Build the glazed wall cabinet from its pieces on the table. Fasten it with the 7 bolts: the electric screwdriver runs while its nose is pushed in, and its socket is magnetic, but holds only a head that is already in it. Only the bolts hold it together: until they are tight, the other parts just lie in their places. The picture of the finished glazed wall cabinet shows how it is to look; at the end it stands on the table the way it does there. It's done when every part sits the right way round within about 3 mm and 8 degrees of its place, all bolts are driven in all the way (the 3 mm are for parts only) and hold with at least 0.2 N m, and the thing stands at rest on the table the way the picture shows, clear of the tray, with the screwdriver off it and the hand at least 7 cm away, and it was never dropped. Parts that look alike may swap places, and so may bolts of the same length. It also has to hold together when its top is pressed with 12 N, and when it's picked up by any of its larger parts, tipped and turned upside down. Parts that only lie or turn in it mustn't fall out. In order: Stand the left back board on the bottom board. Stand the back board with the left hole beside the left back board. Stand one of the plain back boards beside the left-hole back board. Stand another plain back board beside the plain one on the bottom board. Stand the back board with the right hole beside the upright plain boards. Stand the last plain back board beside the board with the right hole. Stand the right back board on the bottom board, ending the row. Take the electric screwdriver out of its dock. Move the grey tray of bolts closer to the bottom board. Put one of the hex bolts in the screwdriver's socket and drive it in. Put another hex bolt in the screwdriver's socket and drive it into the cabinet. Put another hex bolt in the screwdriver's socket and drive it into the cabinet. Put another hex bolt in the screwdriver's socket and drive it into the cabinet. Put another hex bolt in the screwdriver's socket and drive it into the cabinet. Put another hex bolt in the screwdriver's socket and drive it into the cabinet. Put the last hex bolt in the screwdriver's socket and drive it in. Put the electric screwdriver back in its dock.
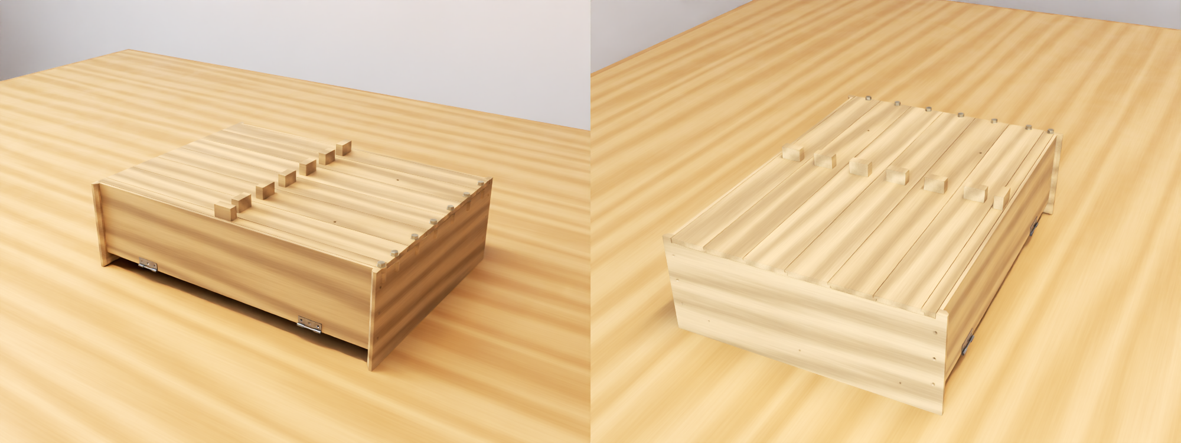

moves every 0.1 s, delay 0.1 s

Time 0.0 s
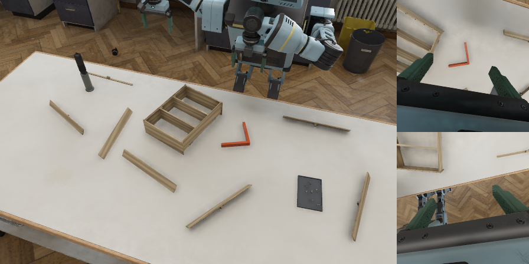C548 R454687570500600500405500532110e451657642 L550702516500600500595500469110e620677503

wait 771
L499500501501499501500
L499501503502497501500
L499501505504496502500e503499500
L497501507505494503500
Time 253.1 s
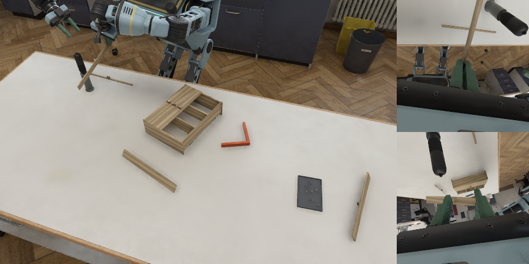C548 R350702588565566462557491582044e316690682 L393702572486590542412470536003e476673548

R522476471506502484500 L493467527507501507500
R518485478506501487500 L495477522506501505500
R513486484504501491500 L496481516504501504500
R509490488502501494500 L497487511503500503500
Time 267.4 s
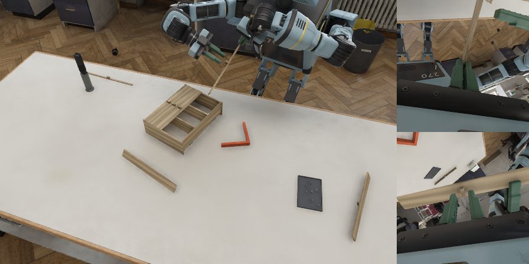C548 R525691517583546468551461577022e477690609 L544683535476580555418453533003e628669498

R509505496
R506504498500500500503
R504503499
R503502499499500500495
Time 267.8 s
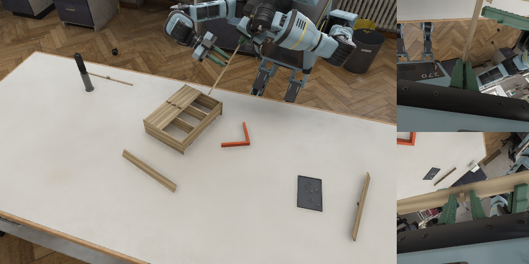C548 R528693516583546468551461577025e477691607 L544683536476580555418453533003e628669498

hold
R501500500
R500500500500500500479
hold
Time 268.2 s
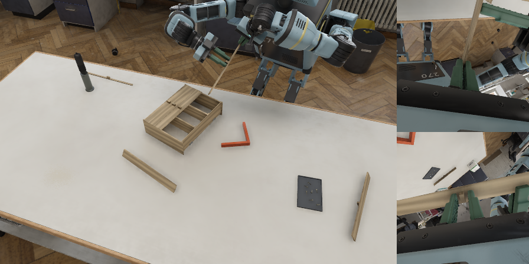C548 R529694515583546467551462577014e477691607 L544683536476580555418453533003e628669498

hold
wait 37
L500500500500500500520
hold
hold
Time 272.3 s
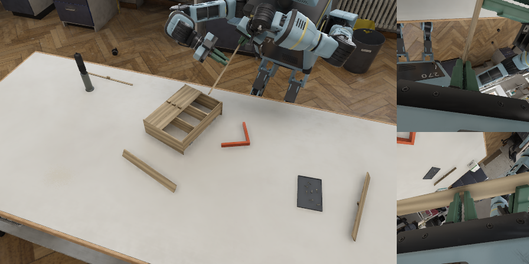C548 R529694515583546467551462577006e477691607 L544683536476580555418453533007e628669498

hold
hold
L502495497
L504489493
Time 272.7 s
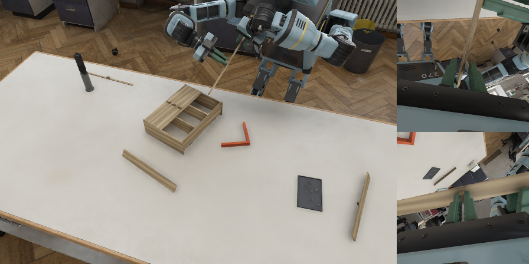C548 R529694515583546467551462577006e477691607 L544683536476580555418453533023e628669498

L507482486
L511477479499500499503
R495506499501500503500 L519483471495499498500e512487501
R488514498503499509500 L527497466490499497503
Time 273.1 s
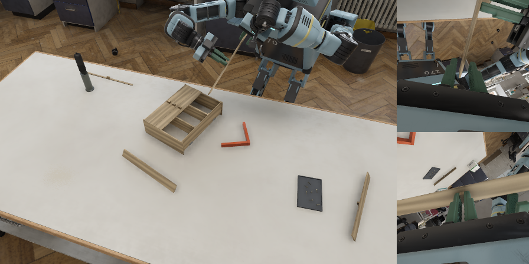C548 R529694515583546467551462577006e477691607 L547676530476581554417454533027e629666498

R479523495504498516500e505488492 L533508463488499496500
R470531493505498521500 L536513462487499496504
R465536493506498524500 L536515461486499495500e531498493
R464537494507498525500 L534515462486498495504
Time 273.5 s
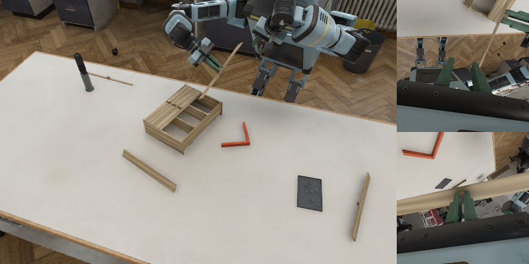C548 R520703514572564472557469576006e479687604 L561678514480590540415464538034e640664496

R464535494507497525500 L533514463486498495500
R464535493507497525500 L534515462486499495503e528502496
R464533493507496525500 L535514462486499496500
R464532493508496525500 L536514463486498496503
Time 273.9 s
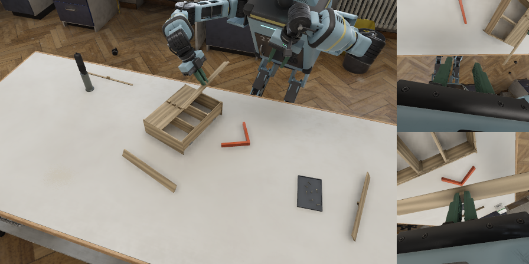C548 R504719511544588483562483576006e484683596 L576684497486597519412479542041e653664493

R465531494508497523500 L536515463487498495500e528504499
R468528495507497522500 L535514462487498495504
R474527497506497518500 L535513463486499495500
R482525498504498513500 L536512463486499495503
